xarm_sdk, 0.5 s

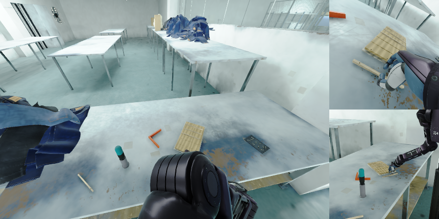R 89 -504 22, 22 -3 -97, -14 -99 0, 6, tips 15 26 90, 15 53 92, 5 37 62, -8 34 55, -18 32 50. Base. Head -70 39. Camera 77 -84 789, 26 -73 -63, -94 -33 0
arm.set_servo_cartesian([88.9, -504.2, 22.1, 179.9, -13.1, -8.2])
arm.set_gripper_position(66)
arm.move_thumb(15.1, 25.9, 90.2)
arm.move_index(14.9, 52.9, 91.7)
arm.move_middle(5.5, 36.7, 62.3)
arm.move_ring(-8.4, 34.3, 55.0)
arm.move_little(-18.0, 32.5, 49.5)
base.move(0.0, 0.0, 0.0)
head.move(-70.5, 39.1)

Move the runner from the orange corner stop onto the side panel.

arm.set_servo_cartesian([89.3, -506.0, 10.6, 178.9, -13.2, -8.0])
arm.set_gripper_position(67)
arm.move_thumb(15.2, 26.0, 90.2)
arm.move_index(14.9, 52.8, 91.6)
arm.move_middle(4.7, 36.9, 62.3)
arm.move_ring(-8.3, 34.7, 54.7)
arm.move_little(-17.9, 33.0, 50.0)
base.move(-0.1, -0.1, 0.0)
head.move(-70.4, 39.1)
